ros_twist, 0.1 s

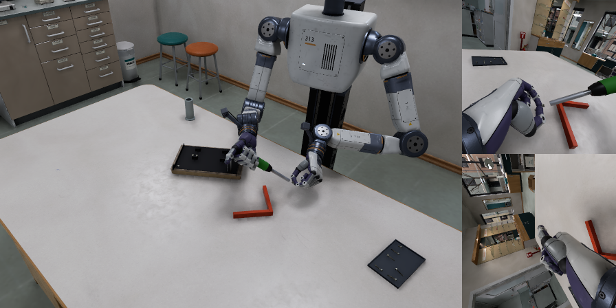R 644 -10 232, 54 73 41, 73 -17 -67, 0, tips 54 100 78, 23 34 62, 5 30 66, -11 33 71, -28 43 75. L 513 90 60, 68 -44 -59, -61 -79 -10, 0, tips 18 -39 106, 20 -51 108, 7 -45 63, -10 -43 56, -22 -42 51. Base. Camera 1403 373 856, -69 -41 -59, -51 86 0

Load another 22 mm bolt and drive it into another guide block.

right_twist: {linear: {x: 0.000, y: 0.000, z: 0.000}, angular: {x: 0.00, y: 0.00, z: 0.00}}
right_gripper: {position: 0.000}
right_thumb: {thumb_x: 0.000, thumb_y: 0.000, thumb_z: 0.000}
right_index: {index_x: 0.000, index_y: 0.000, index_z: 0.000}
right_middle: {middle_x: 0.000, middle_y: 0.000, middle_z: 0.000}
right_ring: {ring_x: 0.000, ring_y: 0.000, ring_z: 0.000}
right_little: {little_x: 0.000, little_y: 0.000, little_z: 0.000}
left_twist: {linear: {x: 0.011, y: -0.019, z: 0.015}, angular: {x: -0.02, y: 0.00, z: 0.00}}
left_gripper: {position: 0.000}
left_thumb: {thumb_x: 0.000, thumb_y: 0.000, thumb_z: 0.000}
left_index: {index_x: 0.000, index_y: 0.000, index_z: 0.000}
left_middle: {middle_x: 0.000, middle_y: 0.000, middle_z: 0.000}
left_ring: {ring_x: 0.000, ring_y: 0.000, ring_z: 0.000}
left_little: {little_x: 0.000, little_y: 0.000, little_z: 0.000}
cmd_vel: {linear: {x: 0.000, y: 0.000}, angular: {z: 0.00}}
